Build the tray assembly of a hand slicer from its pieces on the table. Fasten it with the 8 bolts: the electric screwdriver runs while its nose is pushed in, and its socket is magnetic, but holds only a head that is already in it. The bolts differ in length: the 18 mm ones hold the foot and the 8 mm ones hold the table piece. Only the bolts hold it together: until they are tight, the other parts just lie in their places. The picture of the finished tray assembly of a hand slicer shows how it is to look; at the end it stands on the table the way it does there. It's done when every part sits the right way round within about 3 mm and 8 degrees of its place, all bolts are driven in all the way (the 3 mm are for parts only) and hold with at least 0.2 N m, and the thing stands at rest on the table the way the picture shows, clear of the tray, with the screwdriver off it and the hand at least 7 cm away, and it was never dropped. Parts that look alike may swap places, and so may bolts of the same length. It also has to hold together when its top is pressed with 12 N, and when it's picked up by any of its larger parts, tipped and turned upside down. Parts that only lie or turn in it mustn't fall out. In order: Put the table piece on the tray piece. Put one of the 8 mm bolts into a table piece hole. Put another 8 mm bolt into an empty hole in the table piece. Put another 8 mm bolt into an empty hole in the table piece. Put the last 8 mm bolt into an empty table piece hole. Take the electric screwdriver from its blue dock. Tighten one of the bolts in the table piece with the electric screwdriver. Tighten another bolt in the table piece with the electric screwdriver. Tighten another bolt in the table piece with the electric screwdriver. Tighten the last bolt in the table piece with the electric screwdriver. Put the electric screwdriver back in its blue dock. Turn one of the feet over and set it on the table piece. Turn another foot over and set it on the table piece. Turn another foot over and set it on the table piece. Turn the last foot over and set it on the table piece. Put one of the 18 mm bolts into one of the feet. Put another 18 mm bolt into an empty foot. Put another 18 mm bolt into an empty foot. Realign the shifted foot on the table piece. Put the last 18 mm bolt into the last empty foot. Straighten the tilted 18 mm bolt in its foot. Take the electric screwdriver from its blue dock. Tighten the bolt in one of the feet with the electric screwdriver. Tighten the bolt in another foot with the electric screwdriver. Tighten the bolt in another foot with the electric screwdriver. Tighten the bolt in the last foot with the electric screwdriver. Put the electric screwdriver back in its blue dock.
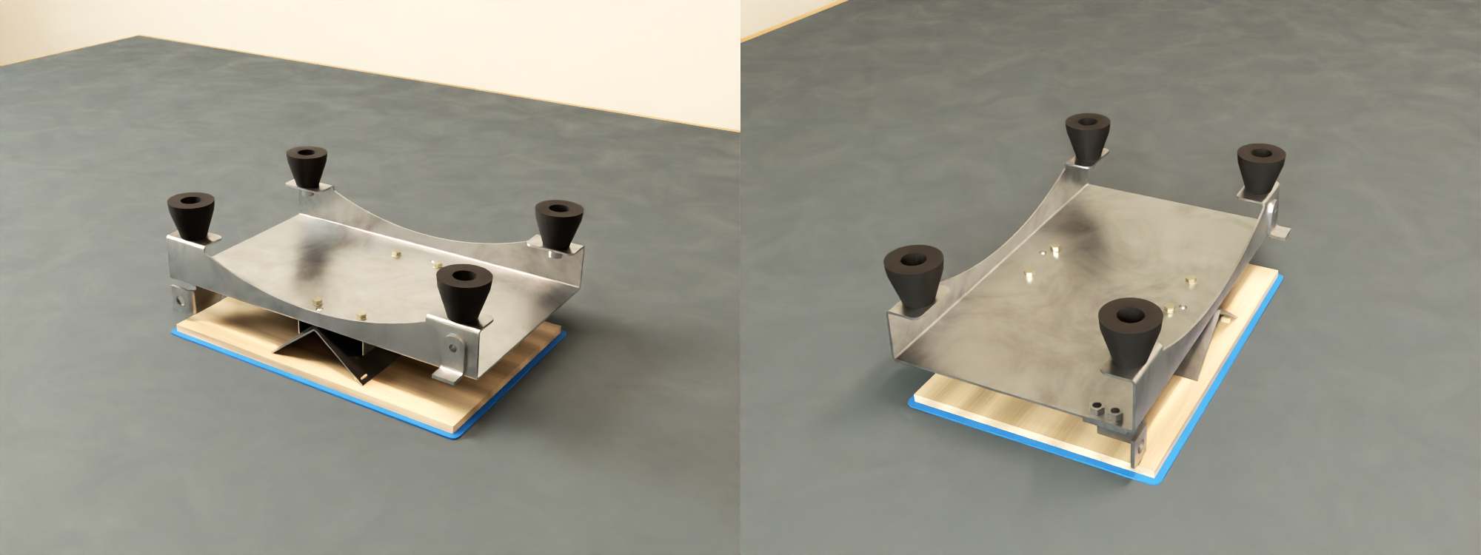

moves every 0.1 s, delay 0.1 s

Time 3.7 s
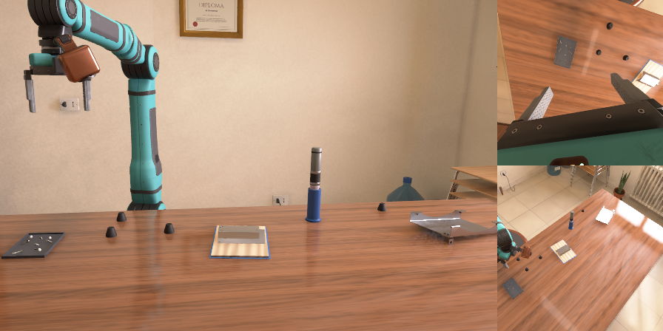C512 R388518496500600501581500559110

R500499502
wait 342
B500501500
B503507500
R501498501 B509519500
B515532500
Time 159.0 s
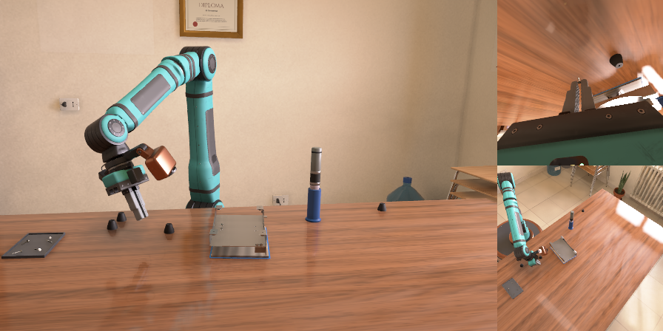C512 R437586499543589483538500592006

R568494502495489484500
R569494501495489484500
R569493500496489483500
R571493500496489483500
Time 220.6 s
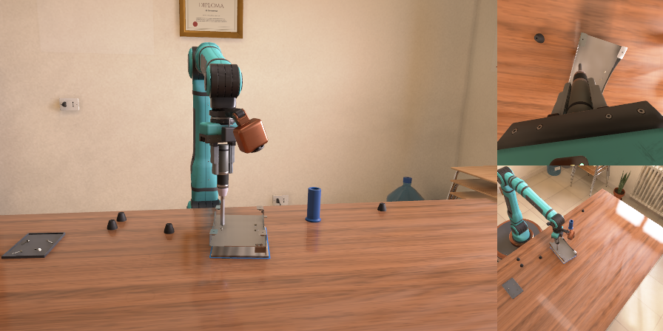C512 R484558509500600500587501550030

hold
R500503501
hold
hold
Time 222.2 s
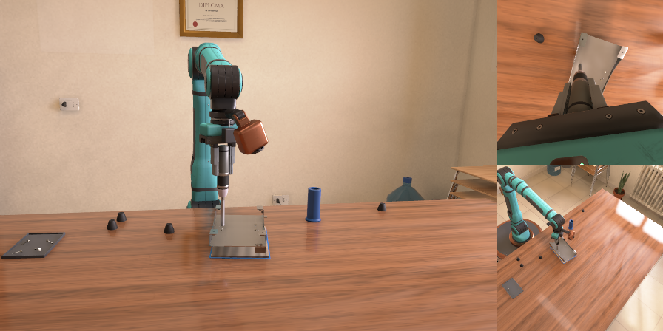C512 R484558509499600500587501550030

hold
R500503501
hold
hold
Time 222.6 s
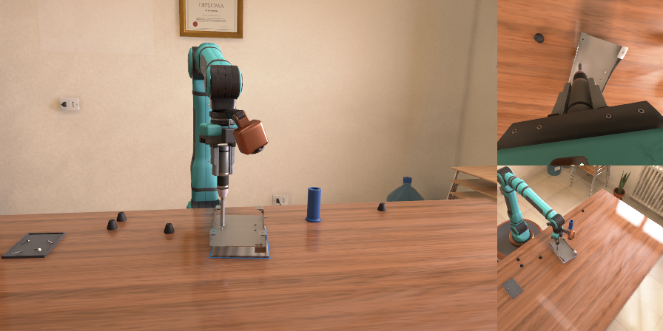C512 R484558509500600500586501550030

hold
hold
hold
hold
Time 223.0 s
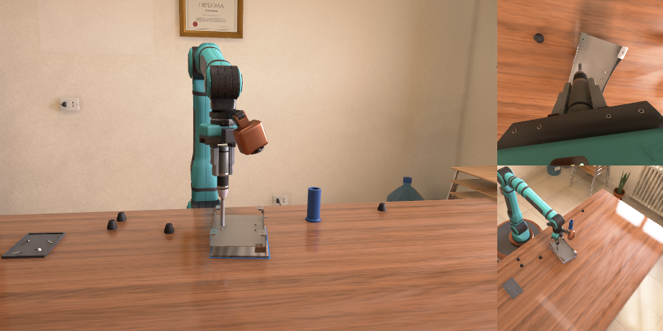C512 R484559509500600500587501550030

R500500501
R501495501
R500488499
R500480494
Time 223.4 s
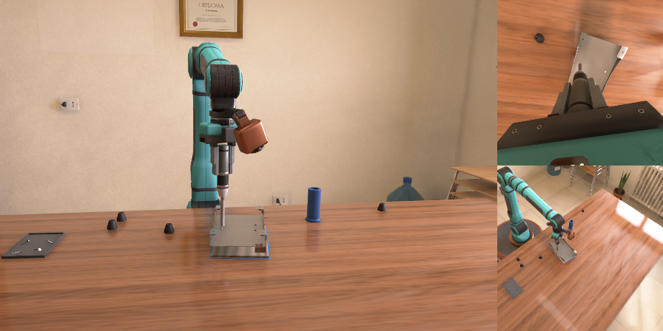C512 R484558509499600500587501550030

R499477489
R500483484
R501492483
R502497485
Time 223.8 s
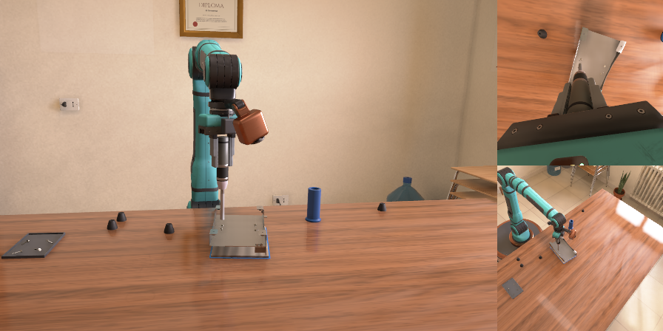C512 R484552504500600500587500549030

R501497489
R500497493
R500497496
R500499498
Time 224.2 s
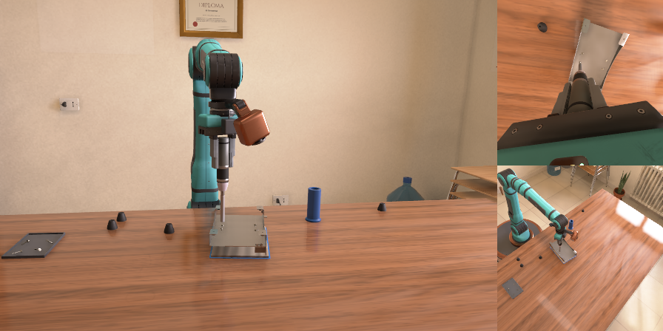C512 R484552500500600500587500549030

hold
hold
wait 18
R500499503
R499501506
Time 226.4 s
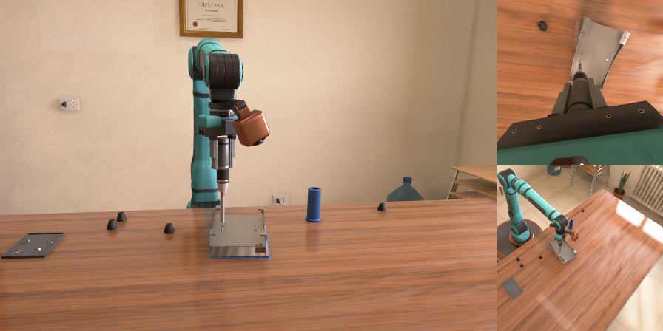C512 R484552500500600500587500550030

R499503507
R499505505
R500505503
R500506501
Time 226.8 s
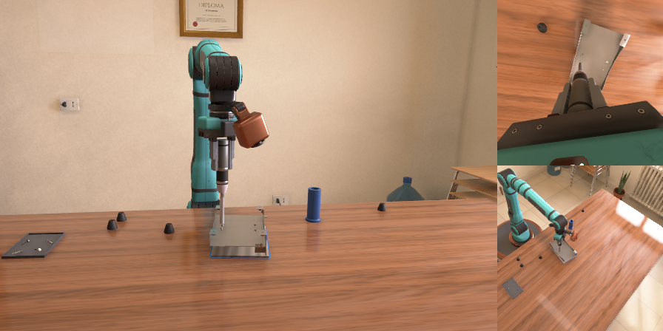C512 R484554501500600500587500550030

R500504501
R500503501
R501502501
hold
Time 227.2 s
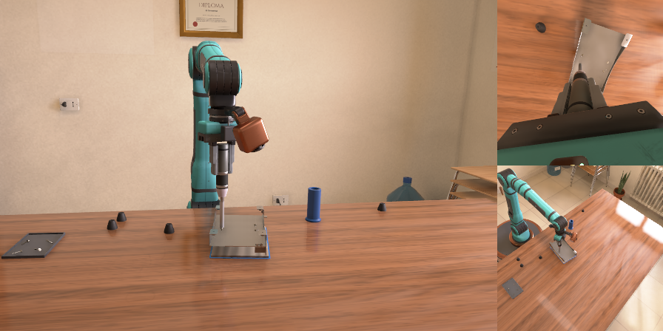C512 R484556501500600500587500550030

R502500500
R501500499
hold
R500501500
